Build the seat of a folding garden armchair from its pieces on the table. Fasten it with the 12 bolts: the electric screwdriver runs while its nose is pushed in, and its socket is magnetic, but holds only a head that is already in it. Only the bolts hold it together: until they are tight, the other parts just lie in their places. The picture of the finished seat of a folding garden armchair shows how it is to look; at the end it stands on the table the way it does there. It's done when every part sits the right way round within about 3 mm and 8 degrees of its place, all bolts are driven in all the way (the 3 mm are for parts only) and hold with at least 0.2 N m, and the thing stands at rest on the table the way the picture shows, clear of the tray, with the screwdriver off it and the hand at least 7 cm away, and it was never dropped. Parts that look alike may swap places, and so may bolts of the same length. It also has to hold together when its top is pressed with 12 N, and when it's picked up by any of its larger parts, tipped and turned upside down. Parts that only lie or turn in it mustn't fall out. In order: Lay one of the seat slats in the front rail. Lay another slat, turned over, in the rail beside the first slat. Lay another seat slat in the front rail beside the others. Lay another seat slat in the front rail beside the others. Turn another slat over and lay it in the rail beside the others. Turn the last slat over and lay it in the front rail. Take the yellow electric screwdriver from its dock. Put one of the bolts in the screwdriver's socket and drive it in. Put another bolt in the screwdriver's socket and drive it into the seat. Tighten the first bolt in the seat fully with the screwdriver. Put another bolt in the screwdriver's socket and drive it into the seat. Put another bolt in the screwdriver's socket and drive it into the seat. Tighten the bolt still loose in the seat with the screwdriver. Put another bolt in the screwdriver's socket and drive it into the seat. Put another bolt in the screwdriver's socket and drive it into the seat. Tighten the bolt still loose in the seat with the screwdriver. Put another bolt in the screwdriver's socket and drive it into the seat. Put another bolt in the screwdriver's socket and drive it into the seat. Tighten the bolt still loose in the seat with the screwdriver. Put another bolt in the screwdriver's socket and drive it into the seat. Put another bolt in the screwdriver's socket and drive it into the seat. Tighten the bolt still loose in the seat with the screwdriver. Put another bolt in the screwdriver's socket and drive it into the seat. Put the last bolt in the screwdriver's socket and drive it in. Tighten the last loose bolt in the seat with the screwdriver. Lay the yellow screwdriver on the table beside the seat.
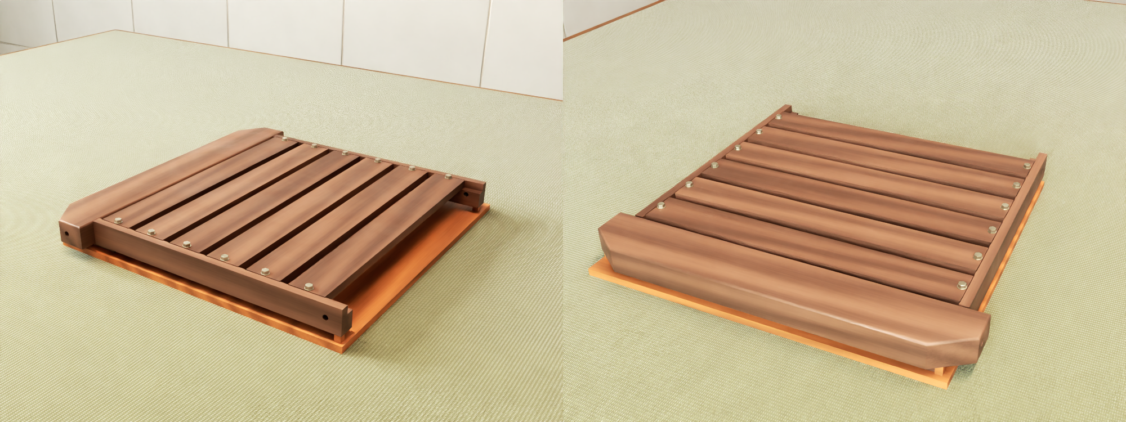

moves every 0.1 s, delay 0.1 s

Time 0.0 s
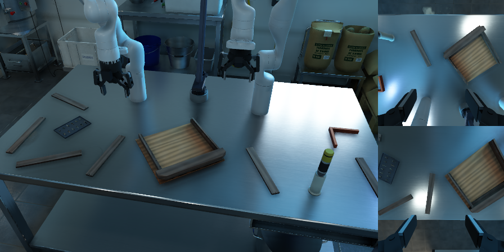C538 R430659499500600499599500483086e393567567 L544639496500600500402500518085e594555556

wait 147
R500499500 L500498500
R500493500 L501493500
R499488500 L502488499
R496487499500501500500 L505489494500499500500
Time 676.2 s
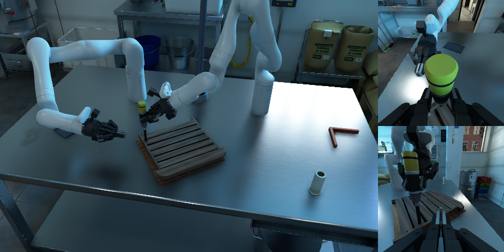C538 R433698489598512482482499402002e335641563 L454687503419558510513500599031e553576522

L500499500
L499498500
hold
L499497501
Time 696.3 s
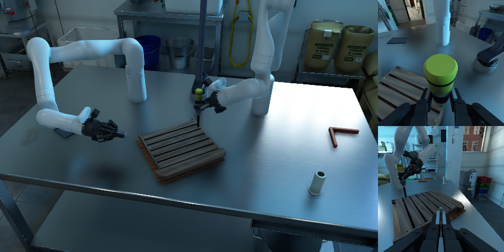C538 R433698489598512482482499402002e335641563 L511690531439558554566500575031e575572518

L500499500
hold
L500501500
hold
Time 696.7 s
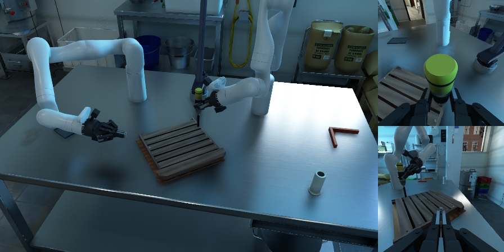C538 R433698489598512482482499402002e335641563 L511689531439558554566500575031e575572518

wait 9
L500501500
L499500500
L500499501
hold
L501498500
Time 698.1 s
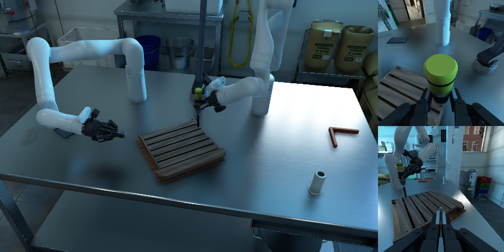C538 R433698489598512482482499402002e335641563 L511689531439559553566500575031e575571519

L500497500
hold
hold
L499499501
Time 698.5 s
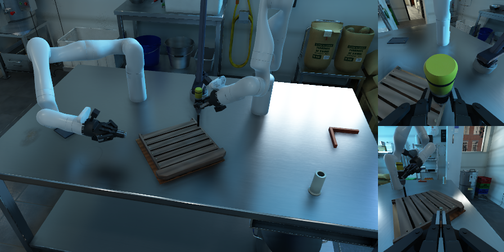C538 R433698489598512482482499402002e335641563 L511688531439559554566499575031e575571519

hold
L500499501
L501499500
L501499499
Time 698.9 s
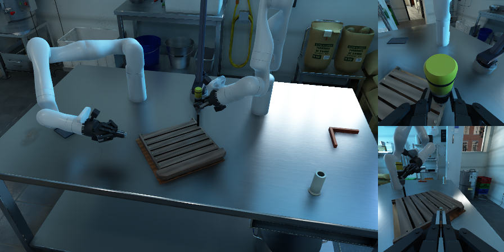C538 R433698489598512482482499402002e335641563 L511688531439558554566499575031e575571520

L500499498
hold
L500499500
hold
hold
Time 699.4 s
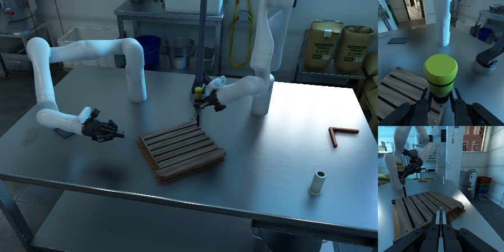C538 R433698489598512482482499402002e335641563 L511688531439559554566499575031e575571520

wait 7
L500498500
L500497500
L500495499
L499493499
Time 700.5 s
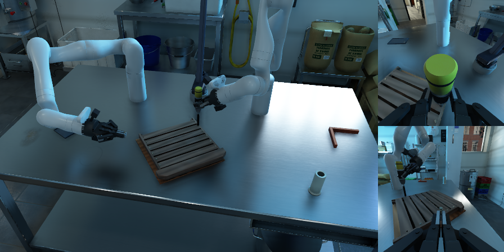C538 R433698489598512482482499402002e335641563 L511687531439558554566499575031e576570520

L499490500
L499487501
L495480498500499500500
L489474493500497500500
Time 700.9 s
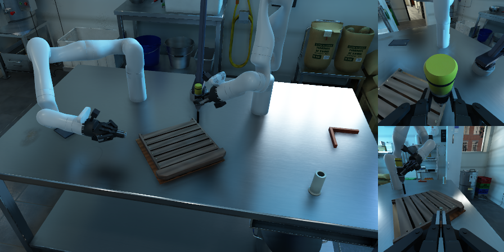C538 R433698489598512482482499402002e335641563 L510681530439559553565499576031e577567525

L478473487500495500500
L467475482501493501500
L460478477500491501500
L459481475500490501500
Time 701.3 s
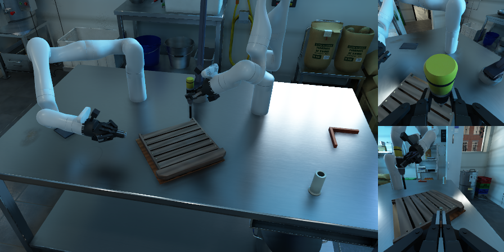C538 R433698489598512482482499402002e335641563 L497671523434559547558499582031e575565531

L457483476500489501500
L455485477500489501500
L455485477499489500500
L457486475499488500500
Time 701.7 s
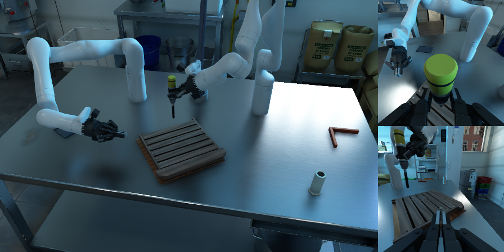C538 R433698489598512482482499402002e335641563 L479665514428559537545499589031e570565532

L457485474499488501500
L457485472500488501500
L456485473500488501500
L456486475499488500500
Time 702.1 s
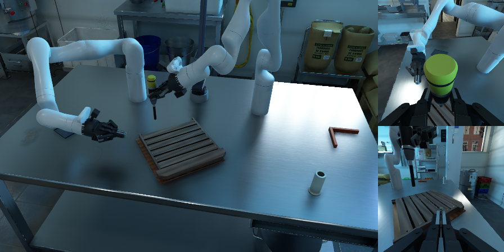C538 R433698489598512482482499402002e335641563 L461658503422558525530499595031e564567532

L456488476499489500500
L457490474499490501500
L461493475499491501500
L467495477499492500500
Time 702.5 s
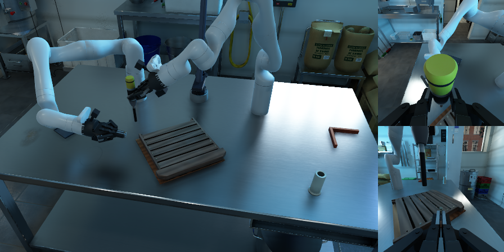C538 R433698489598512482482499402002e335641563 L443654493420558514516499599031e555570531

L476501483499494500500
L487509489
L494512495499498501500
L498508498
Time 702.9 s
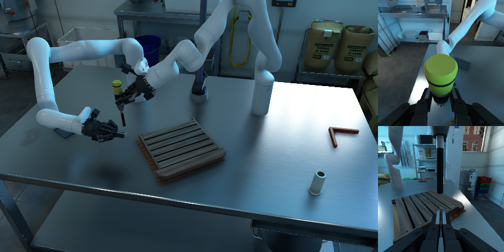C538 R433698489598512482482499402002e335641563 L436657488419558509511500599031e550573529

L500504500
hold
hold
hold
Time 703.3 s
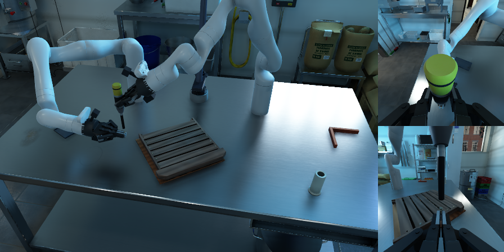C538 R433698489598512482482499402002e335641563 L436658488419558508510500599031e550574529

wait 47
L501500500
L501504500
L501507501
L501509501
